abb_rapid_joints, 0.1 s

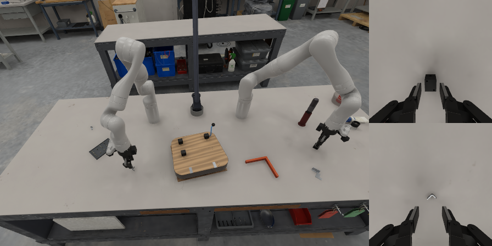R joints 9 35 28 108 -24 42 -53, 483 -406 86, 0 0 -100, -100 -7 0, 46. L joints -45 43 8 94 -8 43 12, 387 708 54, 0 0 -100, 69 -72 0, 37. Camera 1043 -77 929, -71 -2 -71, 2 100 -5
T_ROB_R: MoveAbsJ [9.1,35.1,28.3,108.4,-23.9,42.2,-52.9], vmax, fine, tool0;
T_ROB_R: g_MoveTo 45.6;
T_ROB_L: MoveAbsJ [-44.5,43.0,7.6,94.4,-7.7,43.2,11.8], vmax, fine, tool0;
T_ROB_L: g_MoveTo 36.5;

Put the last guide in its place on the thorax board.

T_ROB_L: MoveAbsJ [-44.6,43.7,7.5,94.6,-7.8,42.4,11.9], vmax, fine, tool0;
